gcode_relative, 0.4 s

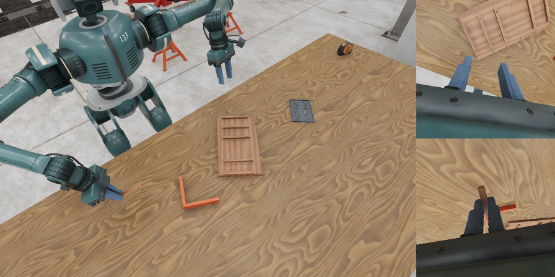R 498 -248 121, 19 38 -90, -90 44 0, 9. L 395 310 245, 26 -3 -96, 25 -96 9, 44. Base. Camera 1018 -216 851, -54 36 -76, 62 78 -7

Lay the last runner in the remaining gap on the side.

T1 G91 G1 X-24.9 Y63.6 Z14.8 A-3.1 B-12.7 C22.6 S0.3
T2 G91 G1 X6.9 Y-76.5 Z0.7 A-11.5 B6.6 C-15.1 S43.6
